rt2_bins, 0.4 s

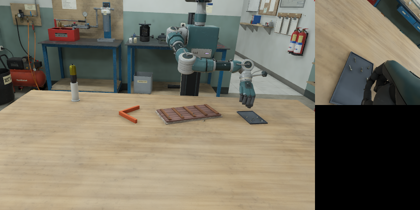R 516 217 42, -2 -1 -100, 100 -6 -2, 0, tips 17 40 106, 19 53 108, 7 44 71, -10 40 63, -21 39 57. Base. Camera 1688 -298 527, -92 3 -38, 1 100 4

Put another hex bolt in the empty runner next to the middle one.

0 140 82 144 74 127 198 255 128 128 128 128 128 128 128 128 128 128 128 129 128 128 128 128 128 128
